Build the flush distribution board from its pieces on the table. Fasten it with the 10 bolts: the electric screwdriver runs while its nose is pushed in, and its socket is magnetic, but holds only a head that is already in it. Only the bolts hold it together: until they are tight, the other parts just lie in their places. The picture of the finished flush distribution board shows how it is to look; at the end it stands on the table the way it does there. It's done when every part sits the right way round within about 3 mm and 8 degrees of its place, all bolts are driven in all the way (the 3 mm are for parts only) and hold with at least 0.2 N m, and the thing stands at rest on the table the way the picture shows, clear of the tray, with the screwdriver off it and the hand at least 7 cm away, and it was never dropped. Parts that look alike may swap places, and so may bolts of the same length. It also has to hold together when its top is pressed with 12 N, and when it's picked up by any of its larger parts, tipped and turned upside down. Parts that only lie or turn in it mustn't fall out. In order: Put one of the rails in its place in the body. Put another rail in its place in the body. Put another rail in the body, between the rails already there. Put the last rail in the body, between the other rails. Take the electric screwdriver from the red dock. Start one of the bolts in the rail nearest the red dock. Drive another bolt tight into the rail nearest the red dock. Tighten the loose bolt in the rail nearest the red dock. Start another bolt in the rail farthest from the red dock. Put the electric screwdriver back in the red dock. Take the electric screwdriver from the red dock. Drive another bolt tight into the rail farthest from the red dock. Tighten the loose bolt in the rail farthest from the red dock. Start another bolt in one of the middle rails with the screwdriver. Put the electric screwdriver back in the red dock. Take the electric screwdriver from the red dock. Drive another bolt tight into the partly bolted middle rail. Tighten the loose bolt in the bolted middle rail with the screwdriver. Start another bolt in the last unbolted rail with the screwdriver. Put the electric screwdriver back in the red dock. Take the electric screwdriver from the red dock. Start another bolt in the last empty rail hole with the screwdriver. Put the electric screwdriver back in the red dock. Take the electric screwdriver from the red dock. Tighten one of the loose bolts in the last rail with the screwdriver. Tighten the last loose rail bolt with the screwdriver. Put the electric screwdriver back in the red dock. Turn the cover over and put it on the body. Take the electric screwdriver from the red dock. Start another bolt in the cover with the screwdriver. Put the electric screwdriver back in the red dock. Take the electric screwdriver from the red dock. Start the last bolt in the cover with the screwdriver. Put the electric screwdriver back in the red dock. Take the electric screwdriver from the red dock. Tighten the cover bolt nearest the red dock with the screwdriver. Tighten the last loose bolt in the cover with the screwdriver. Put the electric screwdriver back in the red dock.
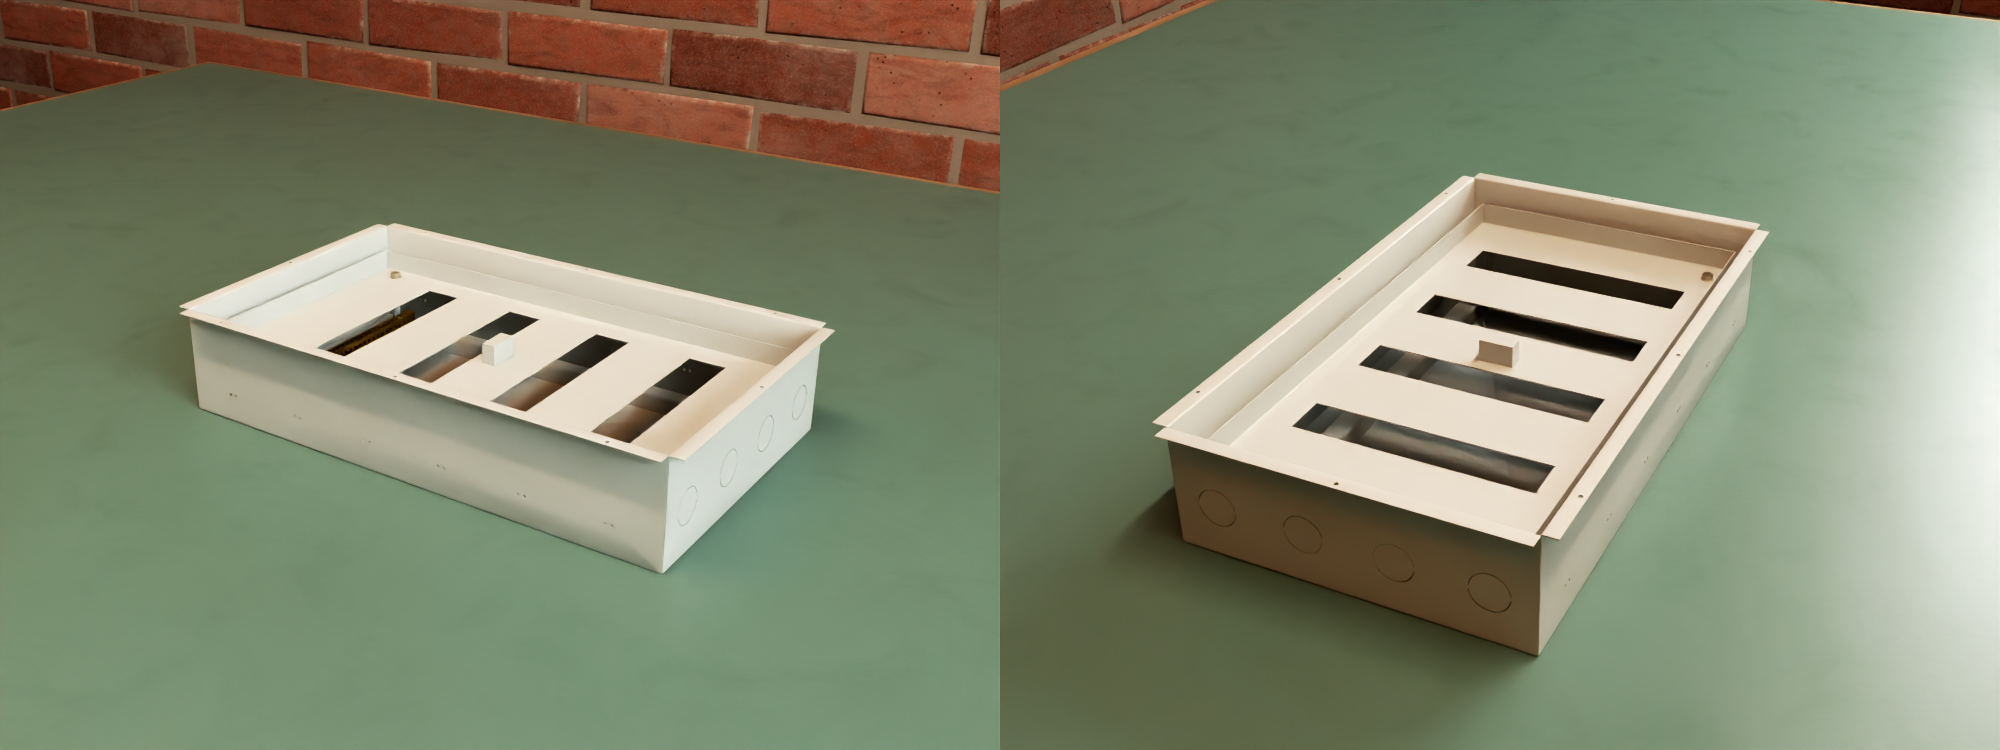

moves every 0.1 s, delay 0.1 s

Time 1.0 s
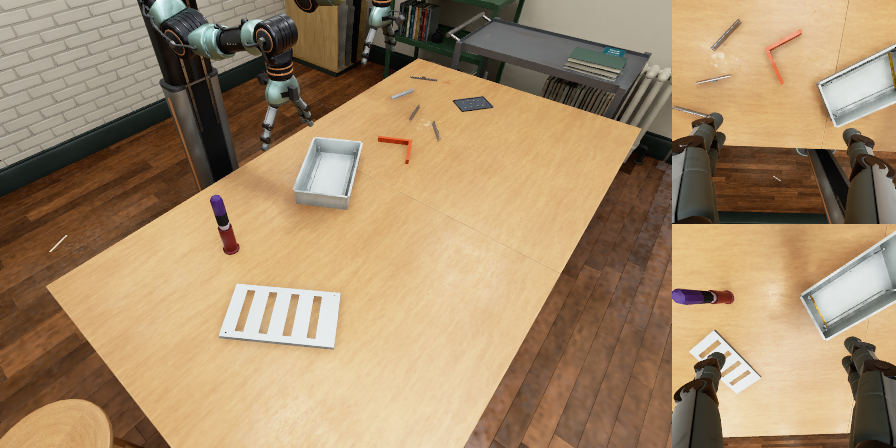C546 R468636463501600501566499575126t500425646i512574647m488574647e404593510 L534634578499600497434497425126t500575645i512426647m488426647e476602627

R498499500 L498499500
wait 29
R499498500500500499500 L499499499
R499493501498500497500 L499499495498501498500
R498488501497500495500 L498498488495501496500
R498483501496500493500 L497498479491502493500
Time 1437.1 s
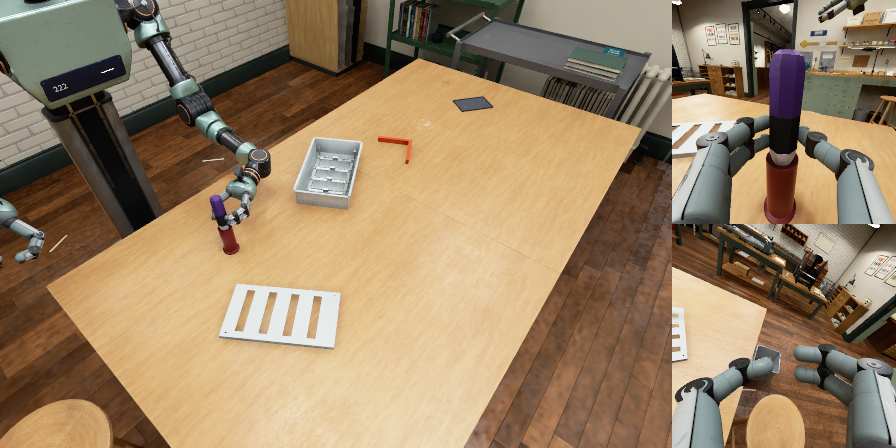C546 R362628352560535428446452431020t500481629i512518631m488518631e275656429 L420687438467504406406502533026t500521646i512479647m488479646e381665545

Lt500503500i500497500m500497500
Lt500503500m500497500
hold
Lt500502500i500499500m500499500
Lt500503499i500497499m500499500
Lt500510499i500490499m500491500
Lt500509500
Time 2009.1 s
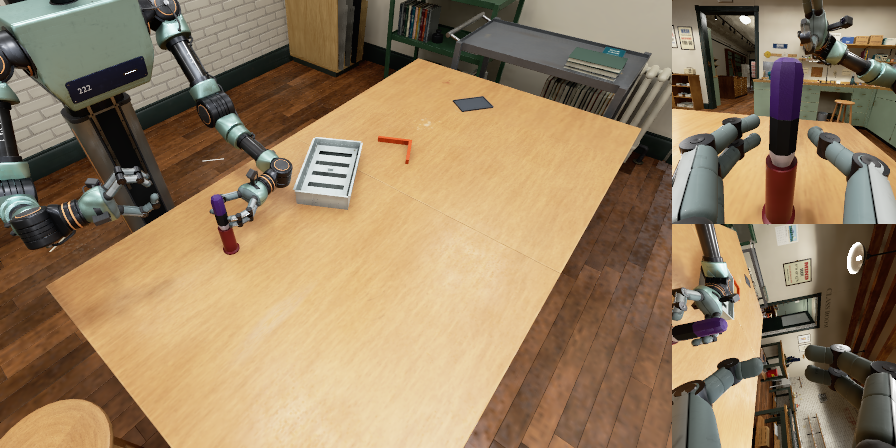C546 R398640415588495548503401485040t500471629i512528631m488528631e289665438 L421686439441496419419501559053t500536646i512465647m488466647e400662538

Lm500497500
hold
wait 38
L499499502501500499500
L500500502502500498500
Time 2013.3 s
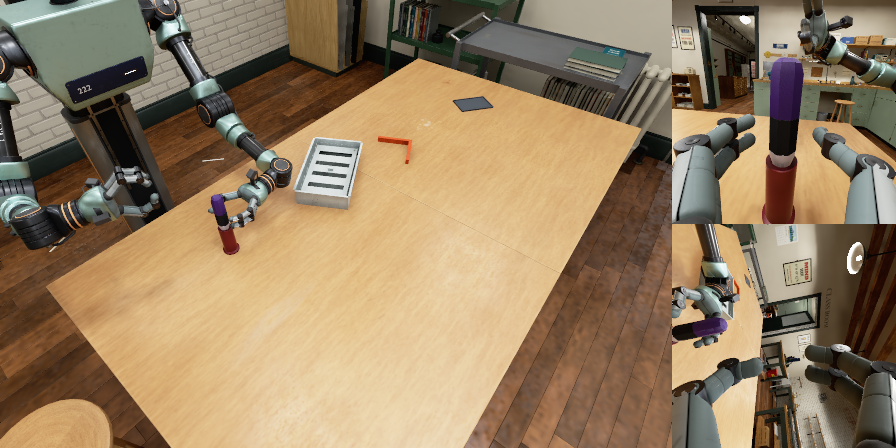C546 R398640415588495548503401485040t500471629i512528631m488528631e289665438 L421686439441496419419501559063t500541646i512461646m488460647e400662538

L501501502503500498500
L501500501503500498500
L499500500502500497500
L498500499502500498500
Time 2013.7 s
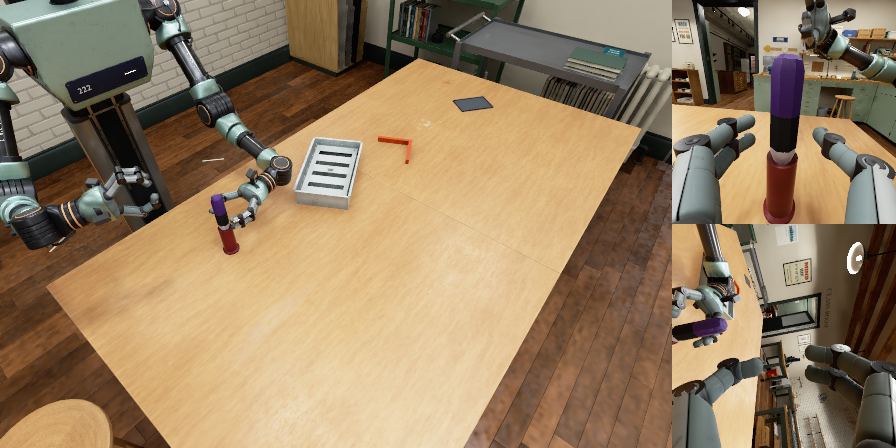C546 R398640415588495548503401485040t500471629i512528631m488528631e289665438 L422687440441500419419501559063t500541646i512461646m488460647e399663539

L497500498
L498499498
hold
hold
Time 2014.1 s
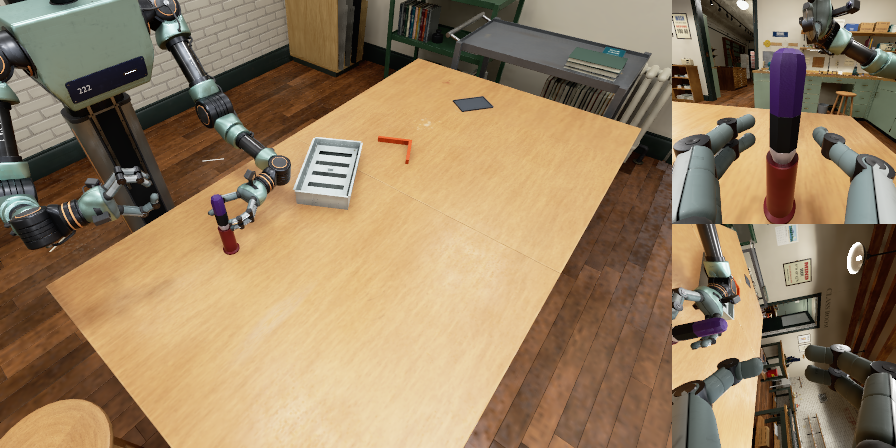C546 R398640415588495548503401485040t500471629i512528631m488528631e289665438 L421687438441503419419501559063t500541646i512461646m488460647e399663538

L498499501
hold
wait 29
L500498502
L501498502t500495500i500505500m500505500
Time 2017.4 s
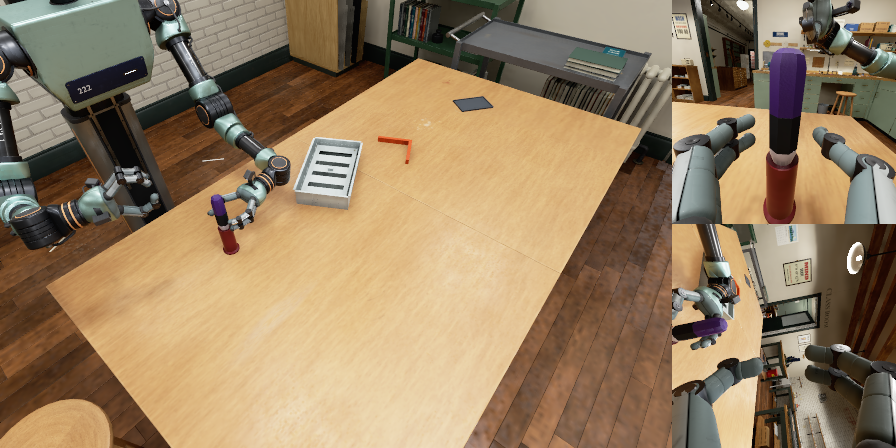C546 R398640415588495548503401485040t500471629i512528631m488528631e289665438 L421687438441503419419501559063t500541646i512461646m488460647e399663538

hold
Lt500495500i500505500m500505500
Lt500495500i500505500m500505500
Lt500495500i500505500m500505500
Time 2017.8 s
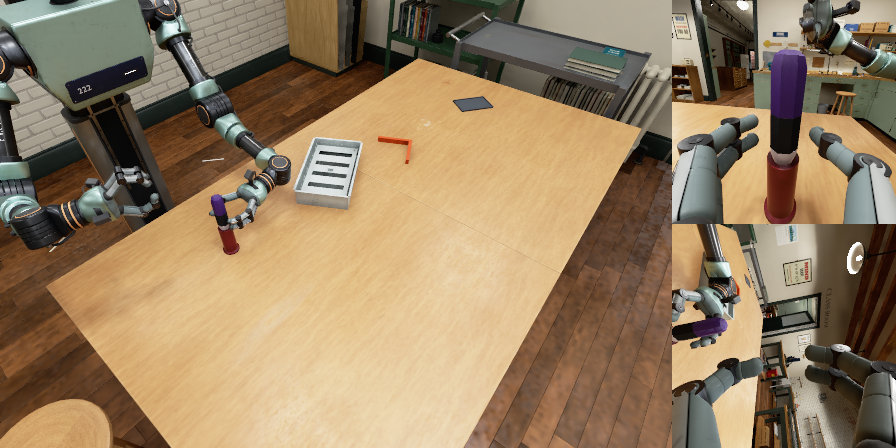C546 R398640415588495548503401485040t500471629i512528631m488528631e289665438 L421687438441503419419501559055t500536646i512465647m488464647e399663538

Lt500495500i500505500m500505500
Lt500495500i500505500m500506500
Lt500494500i500505500m500506500
Lt500494500i500505500m500506500
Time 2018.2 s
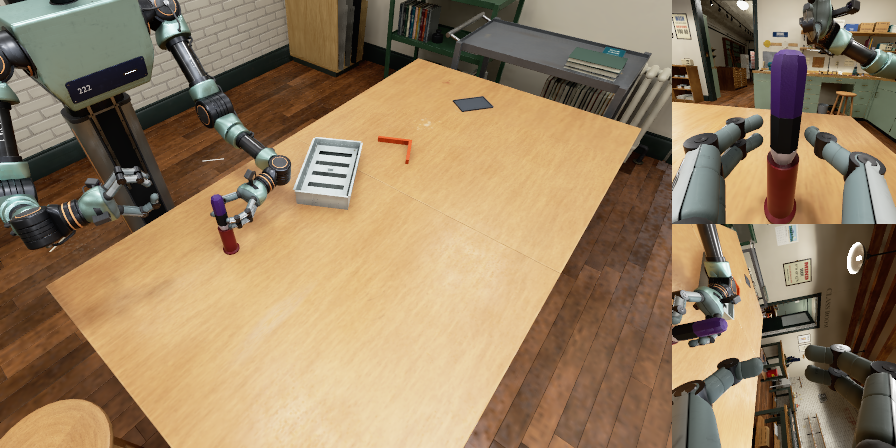C546 R398640415588495548503401485040t500471629i512528631m488528631e289665438 L421687438441503419419501559044t500531646i512470647m488470647e399663538

Lt500494500i500505500m500506500
Lt500494500i500505500m500506500
Lt500494500i500505500m500506500
Lt500499500i500505500m500506500
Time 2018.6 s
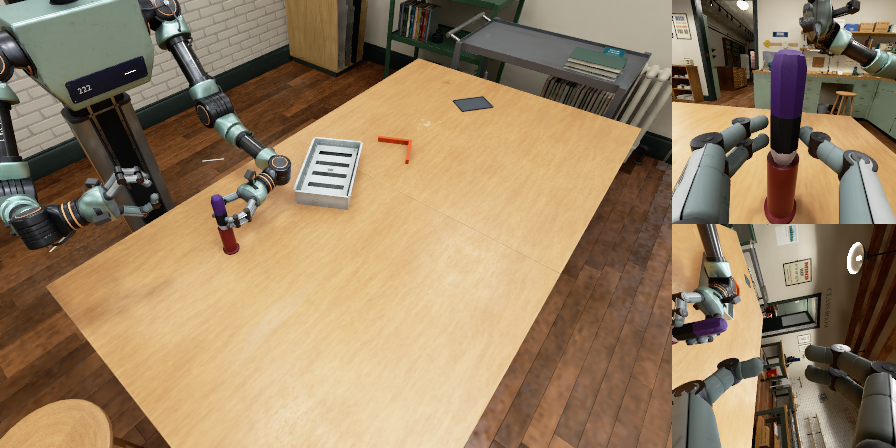C546 R398640415588495548503401485040t500471629i512528631m488528631e289665438 L421687438441503419419501559031t500524646i512476647m488477647e399663538

Li500505500m500501499
Lt500494498i500503499m500504498
Lt500484494i500508497m500510496
Lt500475490i500514495m500517494
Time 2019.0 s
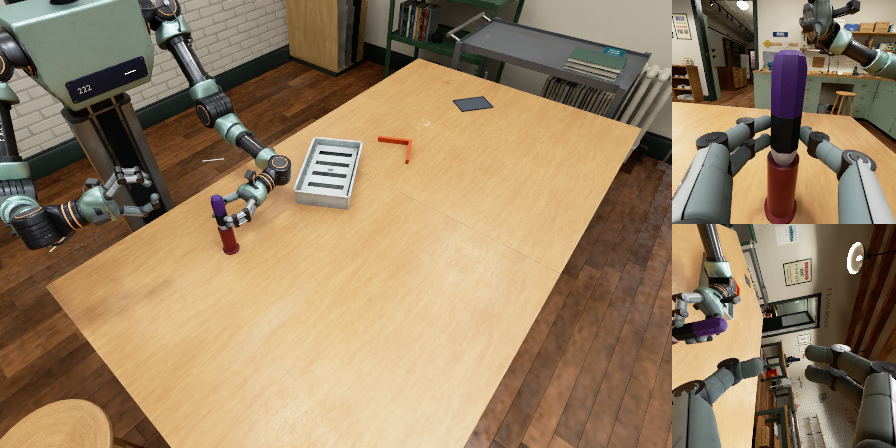C546 R398640415588495548503401485040t500471629i512528631m488528631e289665438 L421687438441503419419501559028t500524646i512479647m488479647e399663538

Lt500474489i500517494m500519493
Lt500476489
hold
Lt500477490
hold
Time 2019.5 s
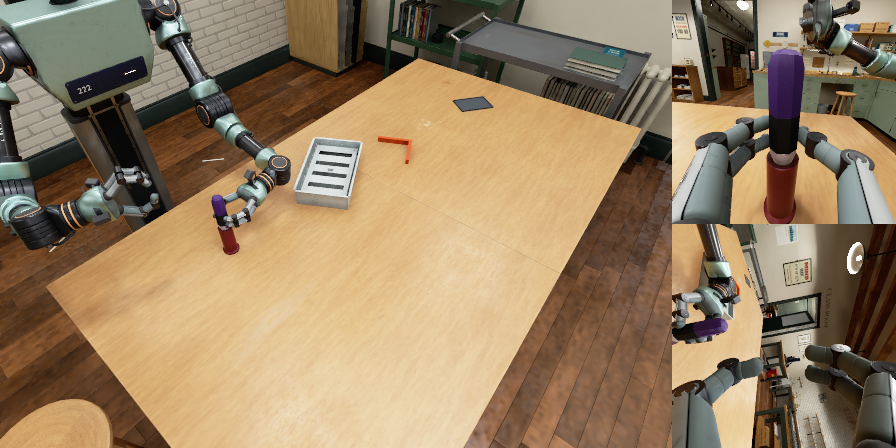C546 R398640415588495548503401485040t500471629i512528631m488528631e289665438 L421687438441503419419501559024t500521645i512479646m488479646e399663538

hold
hold
Li500518493
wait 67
Li500519493
hold
hold
hold
hold
hold
hold
hold
hold
Lm500518494
hold
hold
hold
hold
Li500519492
hold
hold
hold
L500498501
L500496501
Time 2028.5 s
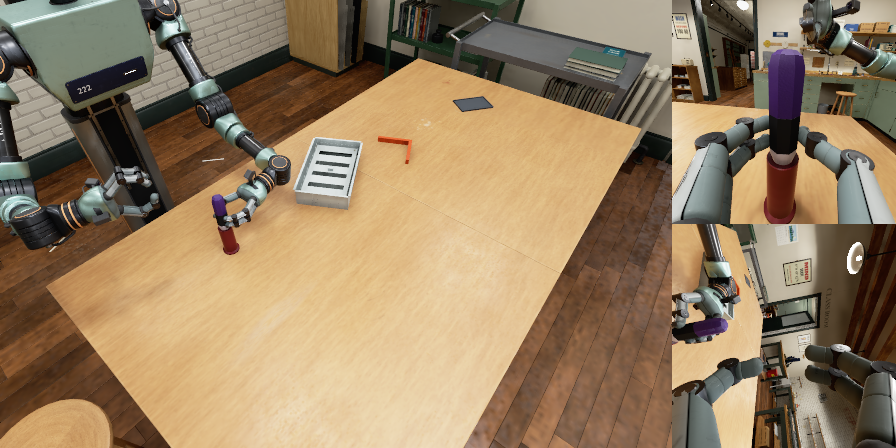C546 R398640415588495548503401485040t500471629i512528631m488528631e289665438 L421687438441503419419501559024t500521645i512479646m488480646e399663538

L500493501
L499488501
L499483502
L499477501
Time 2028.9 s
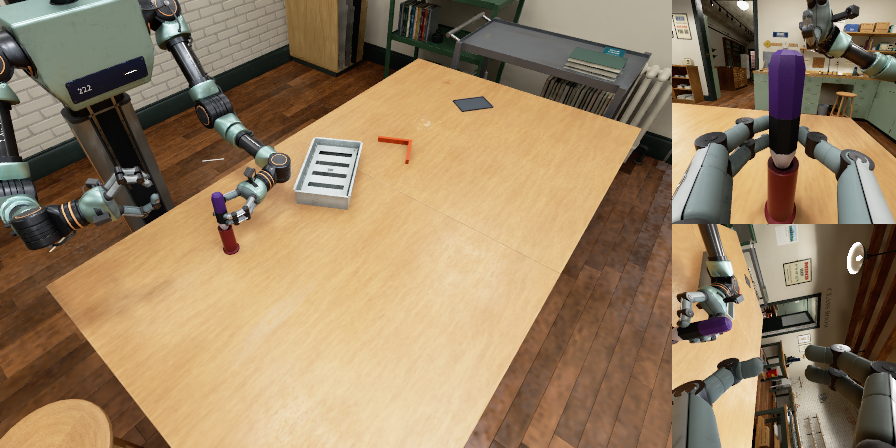C546 R398640415588495548503401485040t500471629i512528631m488528631e289665438 L421684438441503419419501559024t500521645i512479646m488479647e398663539

L499472501
L500467501
L501464502t500478491
L501463502499500500500
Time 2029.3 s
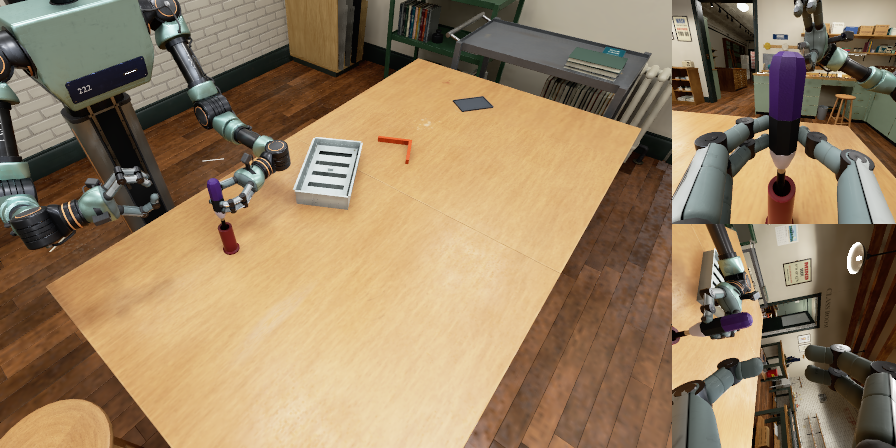C546 R398640415588495548503401485040t500471629i512528631m488528631e289665438 L422672439441503419419501559024t500521645i512479646m488479647e397665540

L505465504498498500500m500519493
L511470508497494501500i500518493
L519476514496489502500
L526483521495484501500
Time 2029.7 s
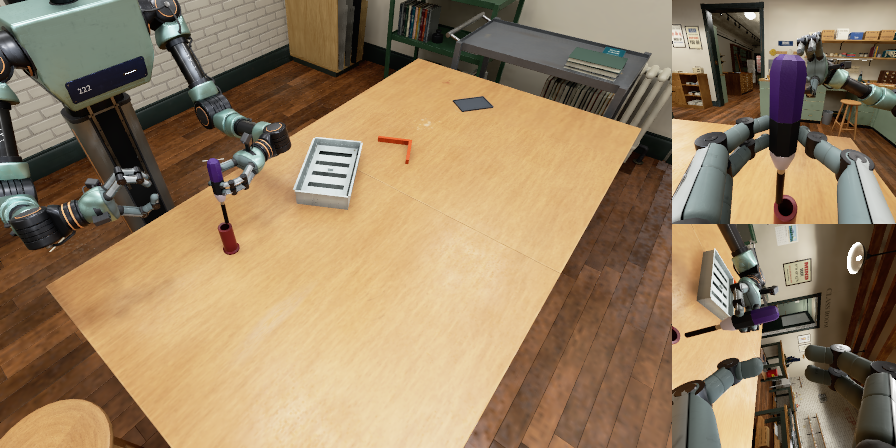C546 R398640415588495548503401485040t500471629i512528631m488528631e289665438 L425658441446501416416502554024t500521645i512480646m488479647e397666542

L531489527496480499500
L534495531498479498500
L534500533501479497500
L533505534504479496500
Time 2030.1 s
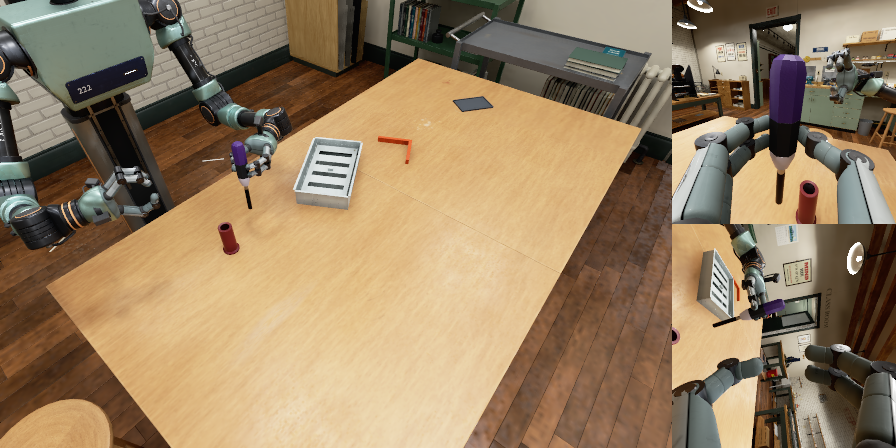C546 R398640415588495548503401485040t500471629i512528631m488528631e289665438 L440655452473498404404505527024t500521645i512480646m488479647e395671556

L532509535505479496500
L531511535505480496500
L529512537505481497500
L527512539503481499500
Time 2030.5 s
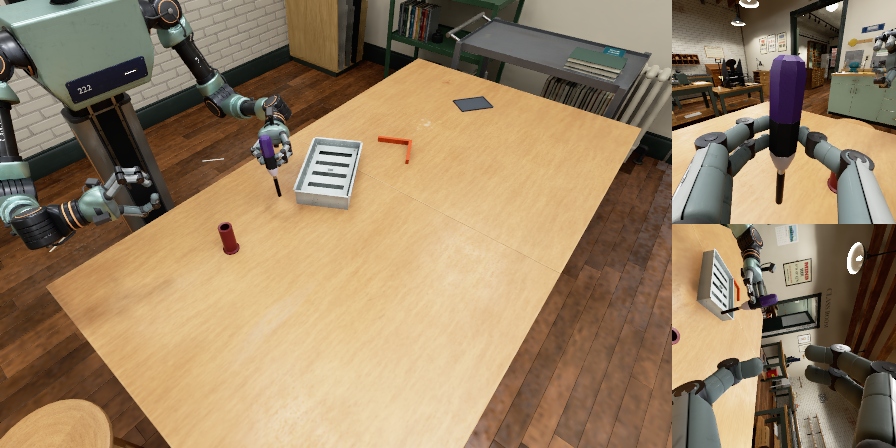C546 R398640415588495548503401485040t500471629i512528631m488528631e289665438 L455659467504507400401510497024t500521645i512480646m488479647e395674574

L525513539500481501500
L521513538498482503500
L517516535496484504500
L512520527496488503500
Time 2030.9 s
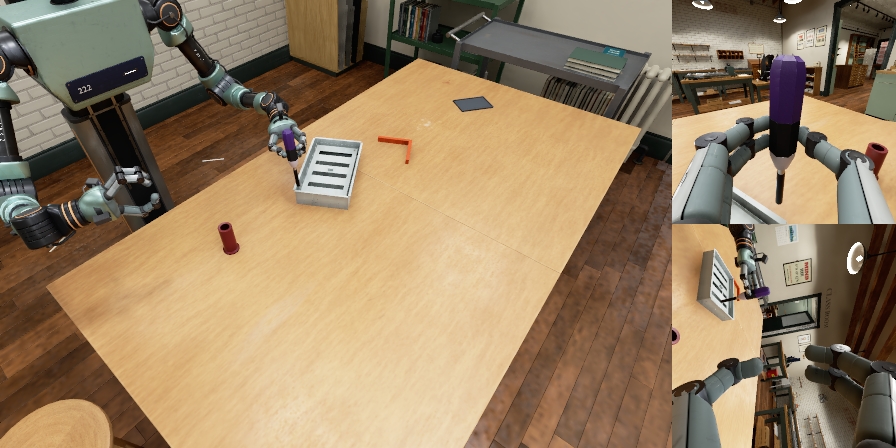C546 R398640415588495548503401485040t500471629i512528631m488528631e289665438 L467666484530507405405507470024t500521645i512480646m488479647e392672592

L508522518497492502500
L504521510498495502500
L501517505
L499510502
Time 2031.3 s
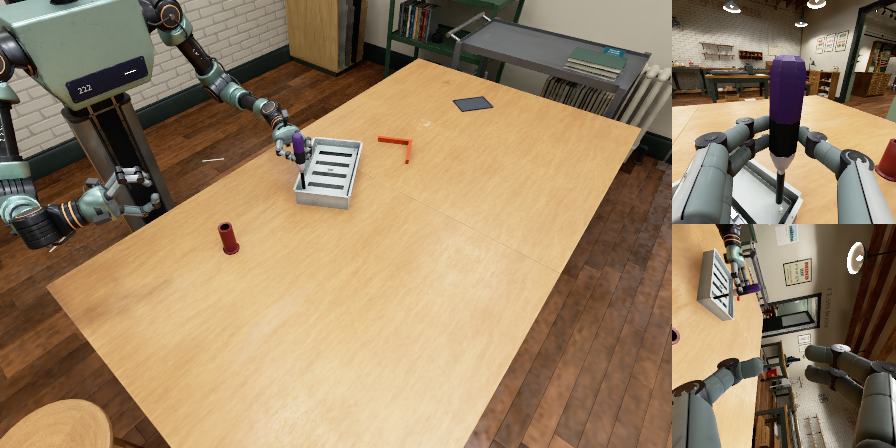C546 R398640415588495548503401485040t500471629i512528631m488528631e290665438 L470675491540505408408502460024t500521645i512480646m488479647e388672598

L499504501
hold
L499499500
hold
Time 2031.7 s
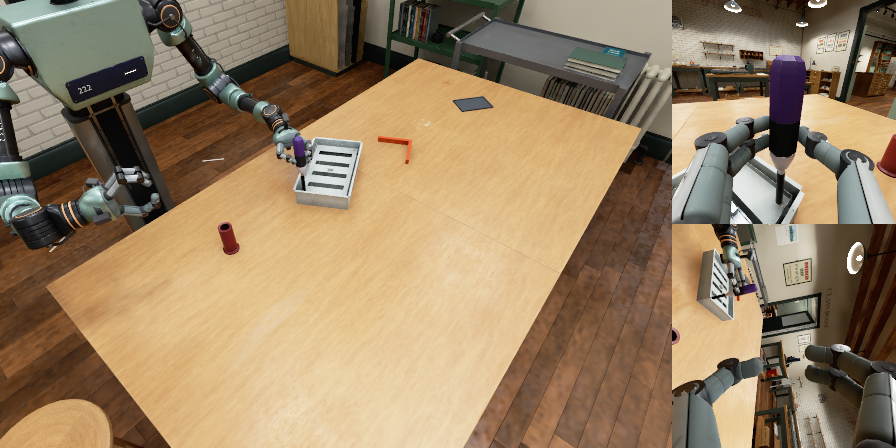C546 R398640415588495548503401485040t500471629i512528631m488528631e290665438 L470677491540505409408502460024t500521645i512480646m488479647e387672598

hold
hold
hold
hold
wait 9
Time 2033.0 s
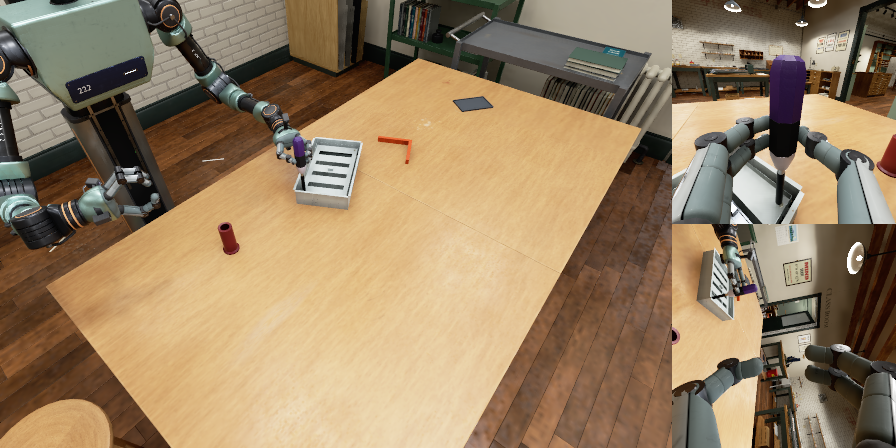C546 R398640415588495548503401485040t500471629i512528631m488528631e289665438 L470677491540505409408502460024t500521645i512480646m488479647e387672597

hold
hold
hold
hold
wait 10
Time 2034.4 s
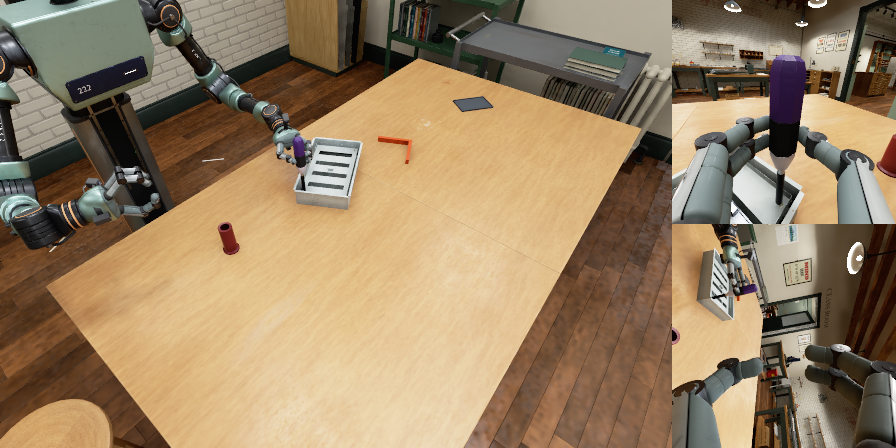C546 R398640415588495548503401485040t500471629i512528631m488528631e290665438 L470677491540505409408502460024t500521645i512480646m488479647e387672597

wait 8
L499498501501500501500m500520493
L499497501501500502500
L499496500501500502500
L499496500501500502500m500519493
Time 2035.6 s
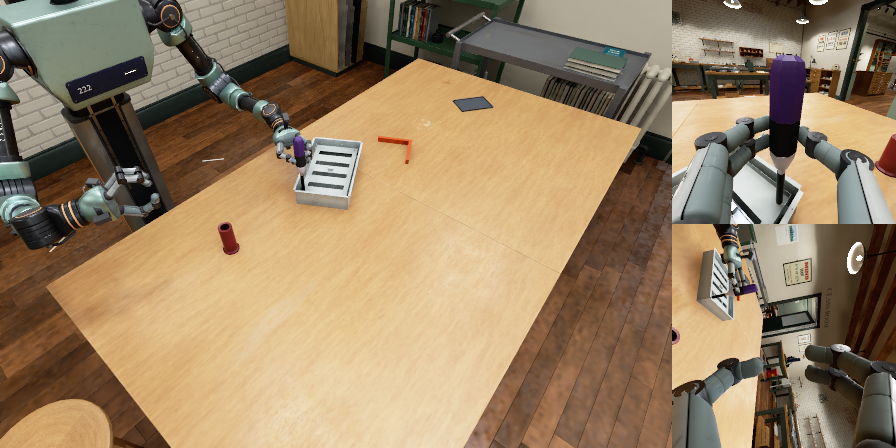C546 R398640415588495548503401485040t500471629i512528631m488528631e290665438 L470677491540507409408500460024t500521645i512480646m488480647e387672598

hold
hold
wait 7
L499499500
L499501500
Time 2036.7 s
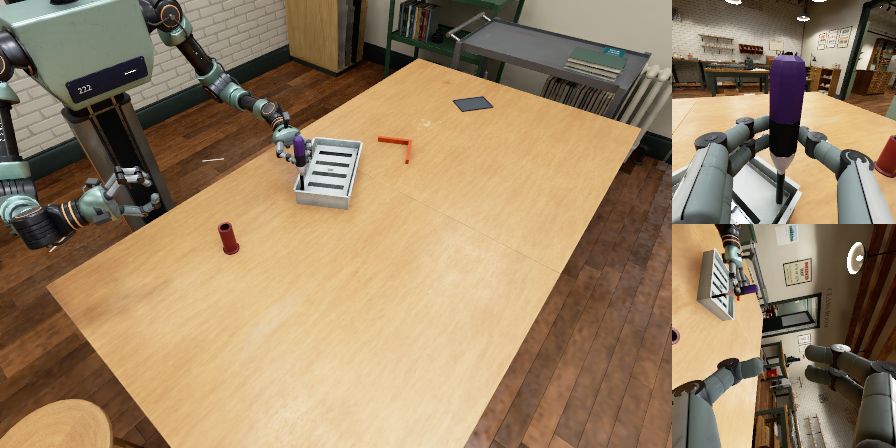C546 R398640415588495548503401485040t500471629i512528631m488528631e289665438 L470677491540508409408499460024t500521645i512480646m488480647e388672598

L499502500
L499502501
L499503502
L499504502
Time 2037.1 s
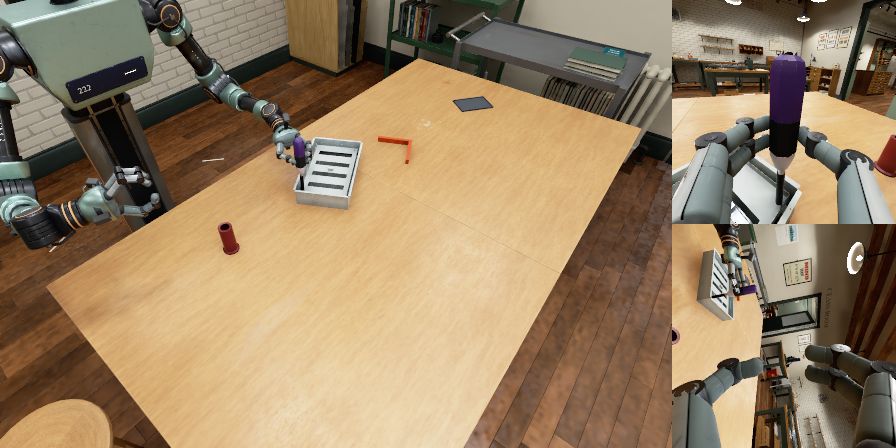C546 R398640415588495548503401485040t500471629i512528631m488528631e289665438 L470678490540508409408500460024t500521645i512480646m488480647e388672597

L499505501
L499505501
L500505501
hold
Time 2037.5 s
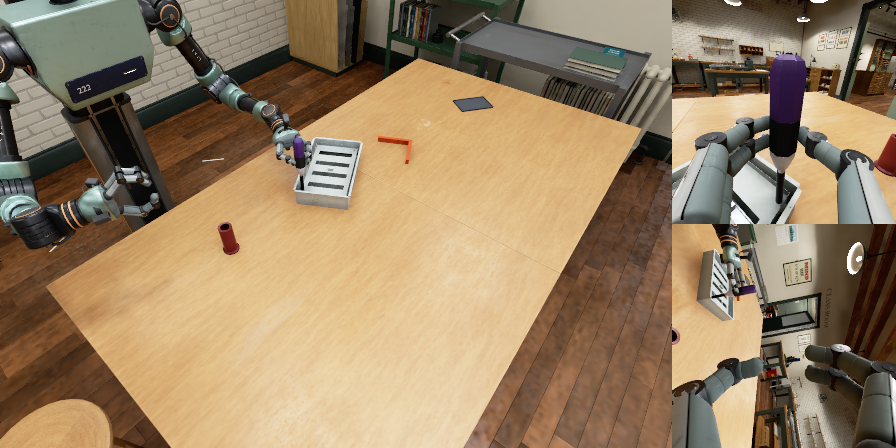C546 R398640415588495548503401485040t500471629i512528631m488528631e290665438 L470678491540507409408500460024t500521645i512480646m488480647e387672597

hold
hold
L499503502i500517494
hold
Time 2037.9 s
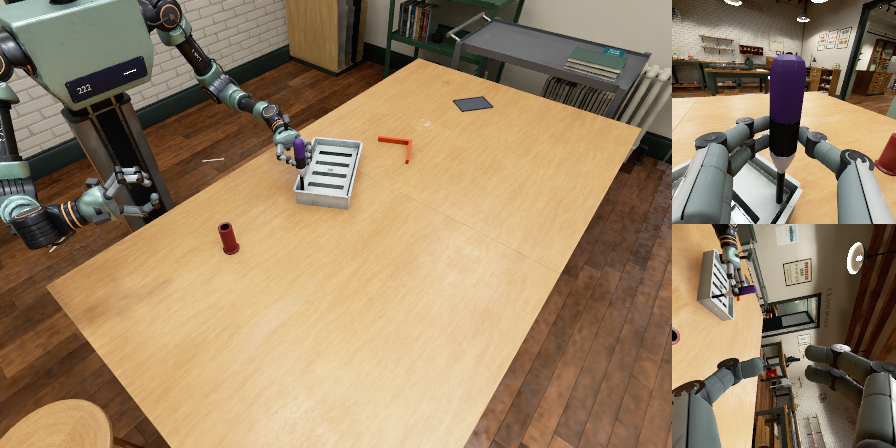C546 R398640415588495548503401485040t500471629i512528631m488528631e290665438 L470679491540507409408500460024t500521645i512480646m488480647e387673597

L499503501
hold
hold
hold
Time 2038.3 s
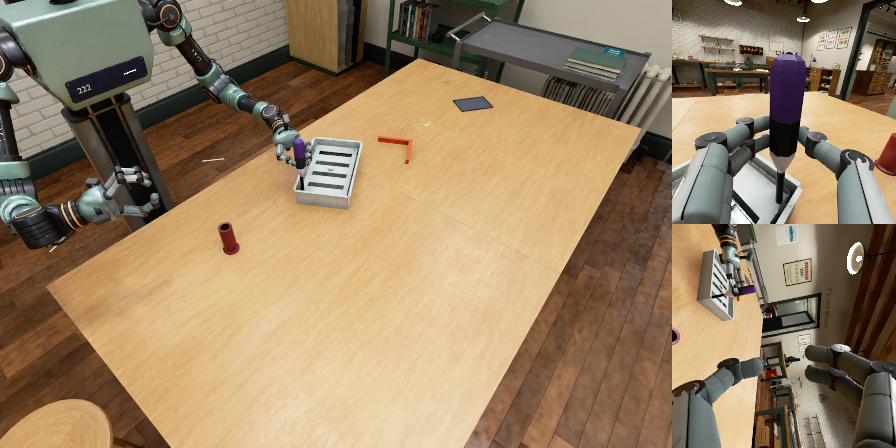C546 R398640415588495548503401485040t500471629i512528631m488528631e290665438 L470679491540507409408500460024t500521645i512480646m488480647e387673597

L499503502t500476490i500516495
Lt500474489i500513496m500516495
Li500515495
L499503501i500516494m500518493
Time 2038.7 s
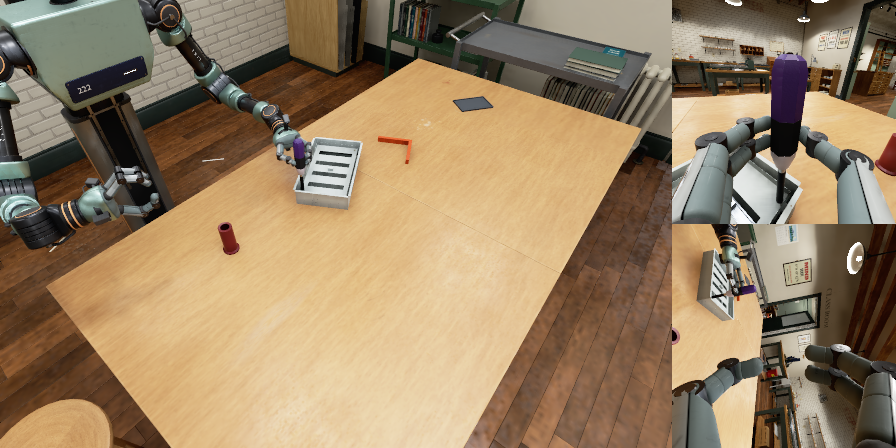C546 R398640415588495548503401485040t500471629i512528631m488528631e290665438 L470679491540507409408500460024t500522646i512480645m488480646e387673597

Lm500519493
hold
hold
hold
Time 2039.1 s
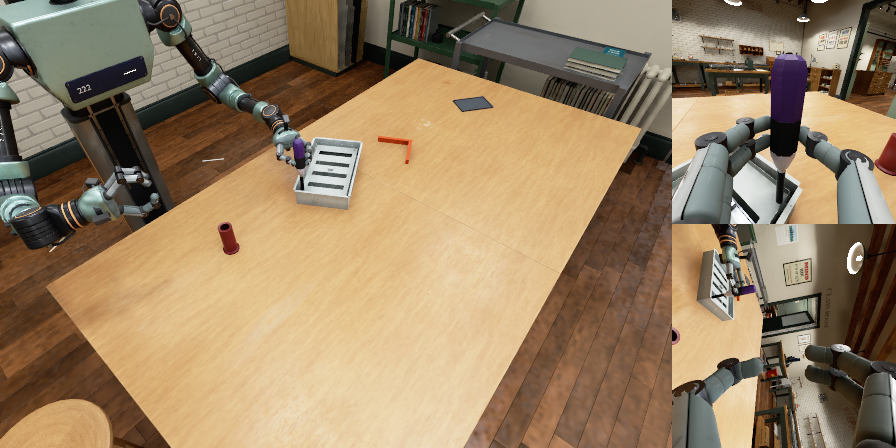C546 R398640415588495548503401485040t500471629i512528631m488528631e290665438 L470679491540507409408500460024t500522646i512480646m488480646e387673597

hold
hold
hold
hold
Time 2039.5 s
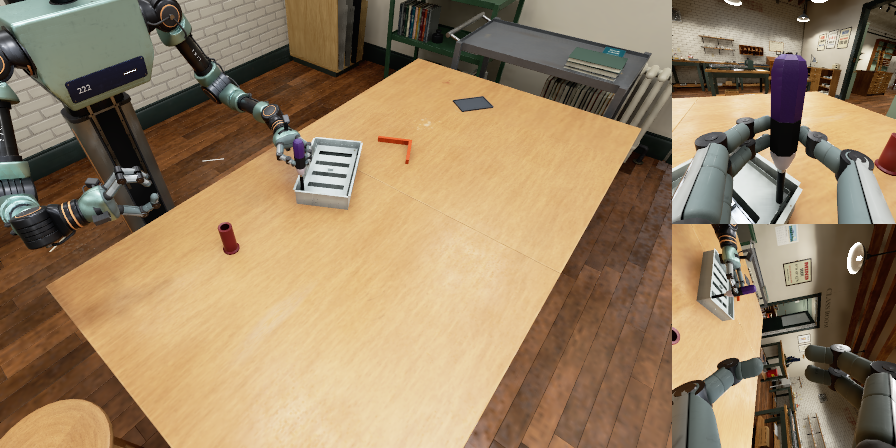C546 R398640415588495548503401485040t500471629i512528631m488528631e290665438 L470679491540507409408500460024t500522646i512480646m488480646e387673597

hold
hold
hold
hold
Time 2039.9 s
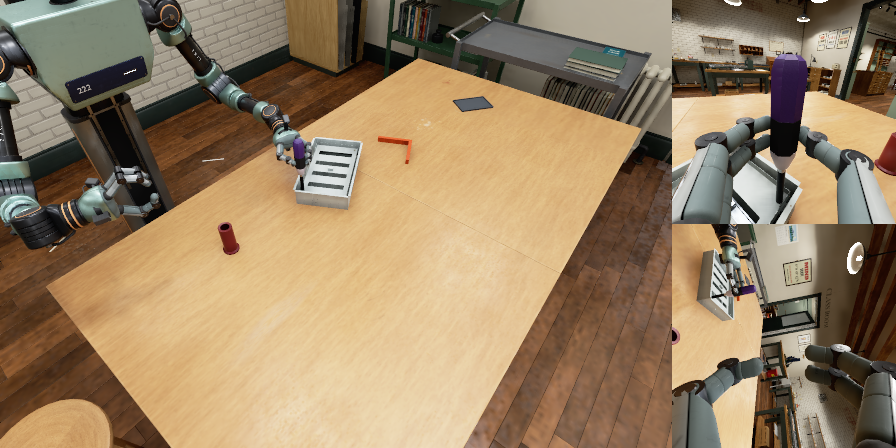C546 R398640415588495548503401485040t500471629i512528631m488528631e290665438 L470679491540507409408500460024t500521646i512480646m488480646e387673597

hold
hold
L499502501
L500500501
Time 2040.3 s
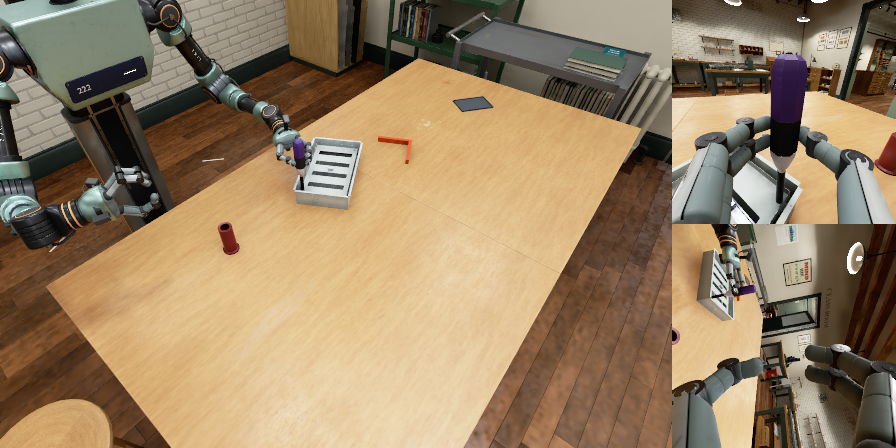C546 R398640415588495548503401485040t500471629i512528631m488528631e290665438 L470679491540507409408500460024t500521646i512480646m488480646e387673597

L500499500500499500500
L499498500500498500500
L498499501500497501500
L499499501500496500500
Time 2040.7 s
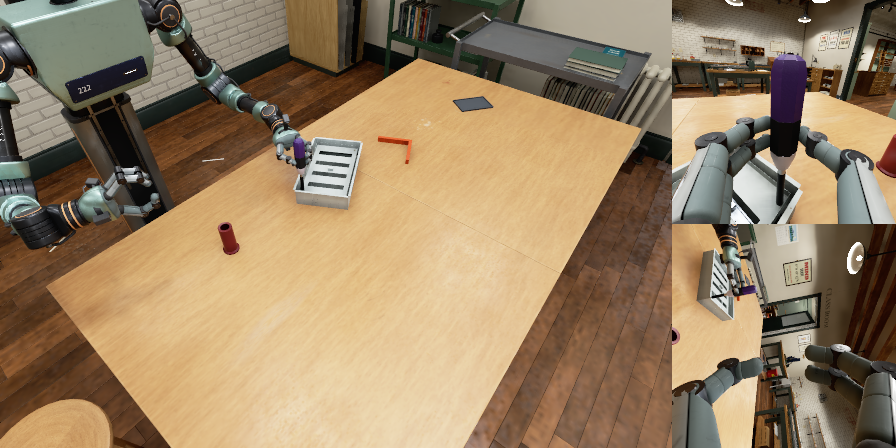C546 R398640415588495548503401485040t500471629i512528631m488528631e290665438 L470678490541508409409500459024t500521646i512480646m488480646e387673597

L499498500500497500500
L499498500500500500500t500476489
L499497501500502500500
L500497501500503500500
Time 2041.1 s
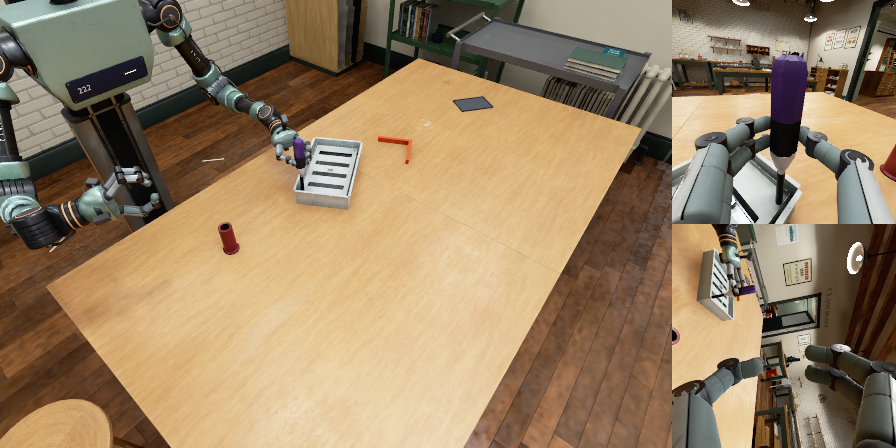C546 R398640415588495548503401485040t500471629i512528631m488528631e290665438 L470678490544508411410499456024t500521646i512480646m488480646e385673596

L499496500
L499495500
L499494500500501499500t500477490
hold
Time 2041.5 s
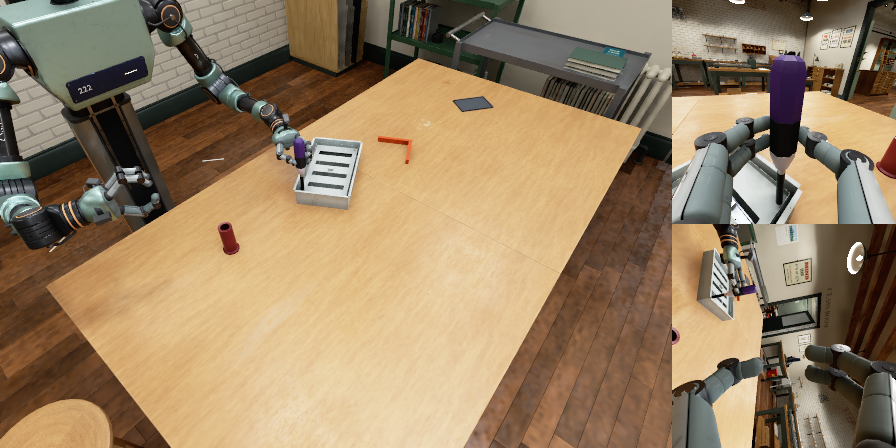C546 R398640415588495548503401485040t500471629i512528631m488528631e289665438 L470678490542508409409499458024t500521645i512480646m488480647e387673597

L499497501
hold
hold
hold
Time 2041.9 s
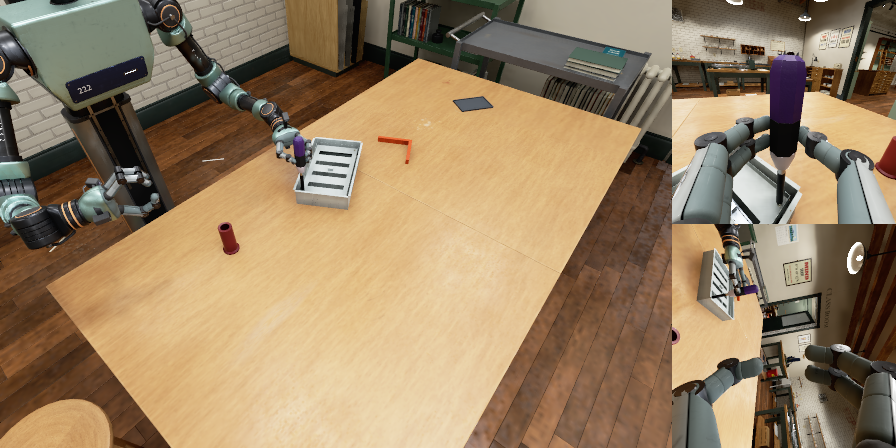C546 R398640415588495548503401485040t500471629i512528631m488528631e289665438 L470677490541508409409500459024t500521645i512480646m488480647e387672597

hold
hold
hold
hold
hold
hold
hold
hold
hold
hold
Li500516495
hold
hold
Li500517494
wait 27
L500496502
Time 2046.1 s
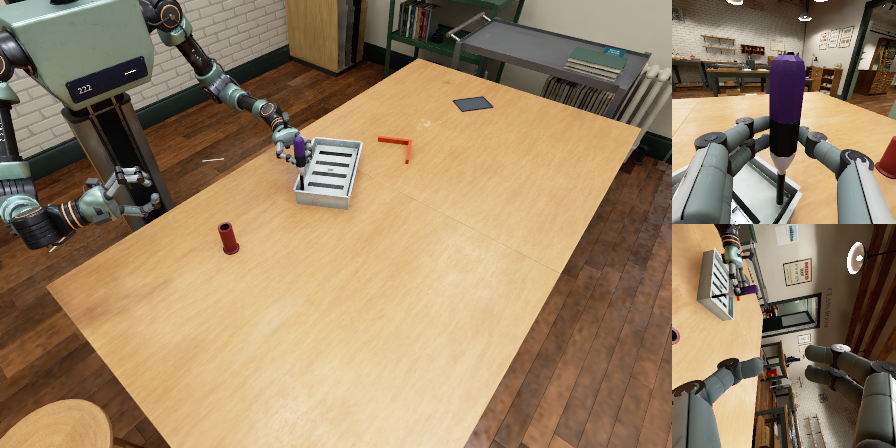C546 R398640415588495548503401485040t500471629i512528631m488528631e289665438 L470677490541508409409500459024t500521645i512479646m488480647e387672597

L503493505
L507492511
L513493518
L518495525
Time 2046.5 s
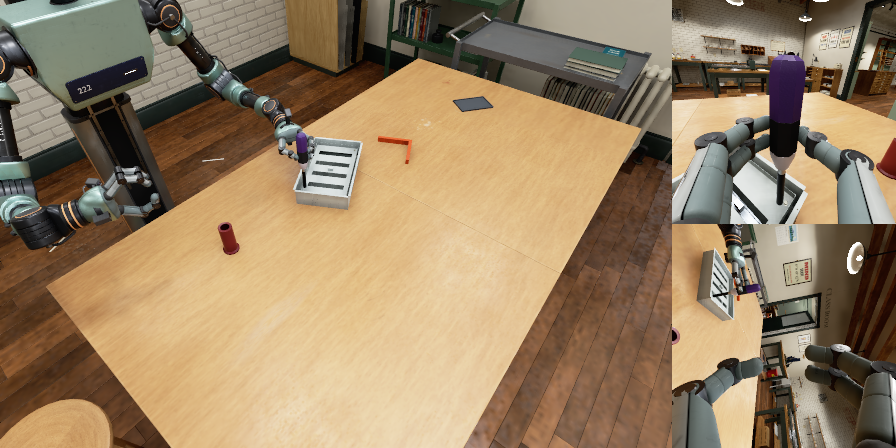C546 R398640415588495548503401485040t500471629i512528631m488528631e289665438 L473675494541508409409500459024t500521645i512479646m488480647e390671600

L522497530
L524499532
L525498533
L525498533
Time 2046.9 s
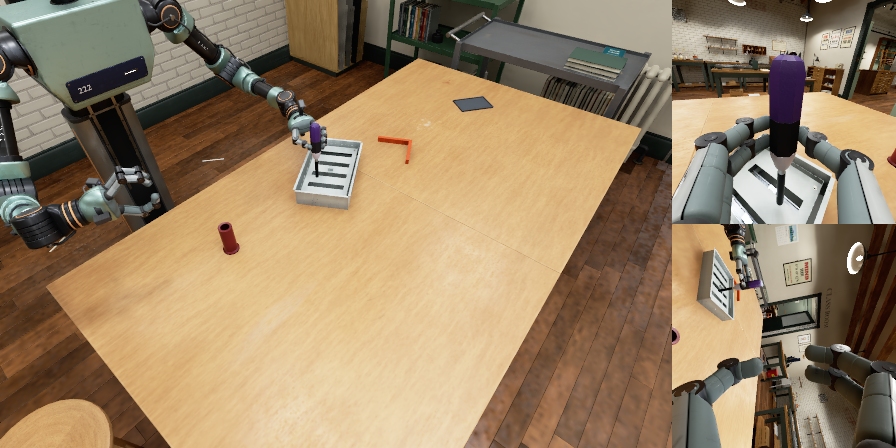C546 R398640415588495548503401485040t500471629i512528631m488528631e289665438 L483674507541508409409500459024t500521645i512479646m488480647e398662610

L524498532
L524498533
L524497533
L525497533
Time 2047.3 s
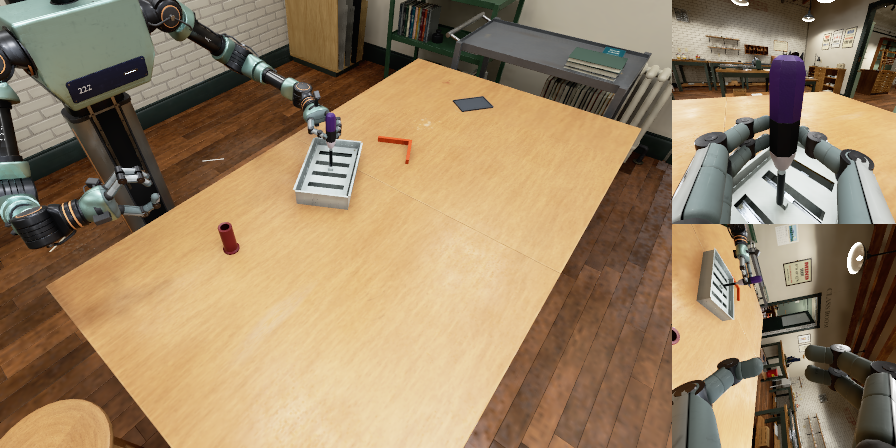C546 R398640415588495548503401485040t500471629i512528631m488528631e289665438 L495674521541509409409500459024t500521645i512479646m488480647e404654617

L524498533
L524499532
L524498532
L521499529
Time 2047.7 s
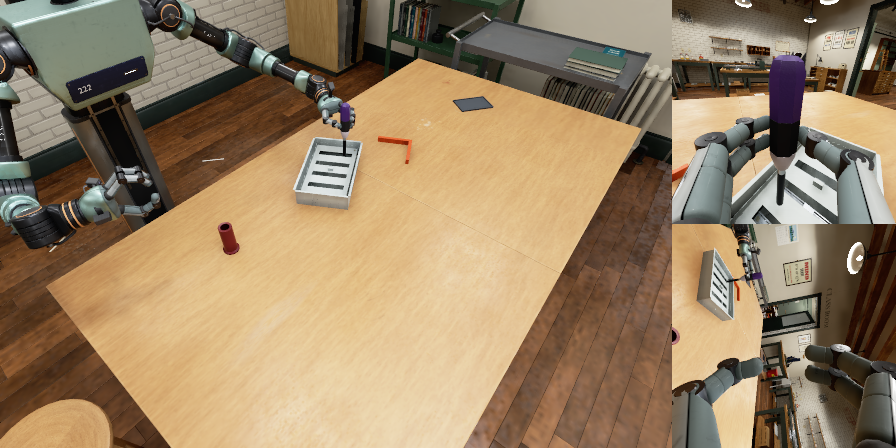C546 R398640415588495548503401485040t500471629i512528631m488528631e289665438 L506674536541508409409500459024t500521645i512479646m488480647e410648618

L518500525
L514501519
L508501512
L503501506
